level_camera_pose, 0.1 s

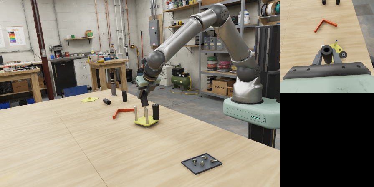R -7 261 1007, -31 79 54, 86 -1 50, 32. Base. Camera 426, -2 24 97, 100 7 0
R498565502469579554586499550032 B500500500

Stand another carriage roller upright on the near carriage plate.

R498567502469579553586500550023
